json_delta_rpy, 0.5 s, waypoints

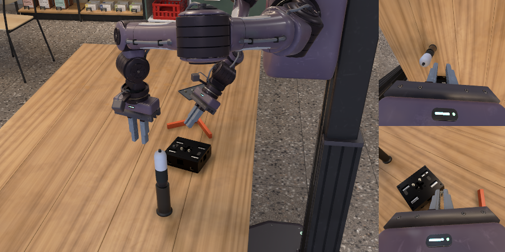R 378 -73 92, 53 41 -74, 60 -80 -1, 8. L 449 268 252, 0 0 -100, 96 -28 0, 20. Base. Camera 144 1197 896, 15 -83 -53, -99 -17 -3

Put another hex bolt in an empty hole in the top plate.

{"right": {"position": {"x": 3.2, "y": 4.8, "z": -4.5}, "rotation": {"roll": 0.1, "pitch": -1.3, "yaw": 0.4}, "grip": 0.00}, "left": {"position": {"x": -0.2, "y": -0.1, "z": -0.1}, "rotation": {"roll": 0.1, "pitch": 0.2, "yaw": 0.3}}, "base": {"forward": 0.0, "left": -0.8, "turn_left": 0.0}}
